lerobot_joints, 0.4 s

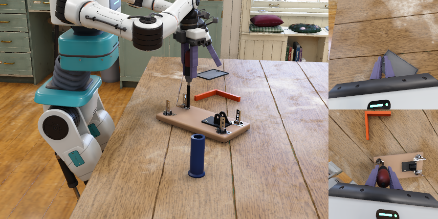R joints 79 33 -74 108 -98 99 33, 430 -105 161, 5 4 -100, 64 -77 0, 33. L joints 46 73 -61 93 -117 50 -152, 547 463 46, 50 2 -87, 6 -100 1, 11. Torso joints 343. Base. Camera 485 -1640 619, -9 93 -36, 100 10 1
{"right_j1.pos": 78.6, "right_j2.pos": 32.6, "right_j3.pos": -74.3, "right_j4.pos": 108.4, "right_j5.pos": -98.3, "right_j6.pos": 99.0, "right_j7.pos": 33.4, "right_grip.pos": 26, "left_j1.pos": 46.0, "left_j2.pos": 72.5, "left_j3.pos": -60.5, "left_j4.pos": 93.1, "left_j5.pos": -116.7, "left_j6.pos": 50.2, "left_j7.pos": -151.7, "left_grip.pos": 8, "t1.pos": 343.1, "forward.pos": 0.0, "left.pos": 0.0, "turn_left.pos": 0.0}

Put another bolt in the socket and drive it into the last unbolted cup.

{"right_j1.pos": 78.6, "right_j2.pos": 32.2, "right_j3.pos": -74.4, "right_j4.pos": 108.1, "right_j5.pos": -98.5, "right_j6.pos": 99.0, "right_j7.pos": 33.6, "right_grip.pos": 0, "left_j1.pos": 46.0, "left_j2.pos": 72.5, "left_j3.pos": -60.5, "left_j4.pos": 93.2, "left_j5.pos": -116.7, "left_j6.pos": 50.2, "left_j7.pos": -151.7, "left_grip.pos": 8, "t1.pos": 343.1, "forward.pos": -0.2, "left.pos": 0.0, "turn_left.pos": 0.0}
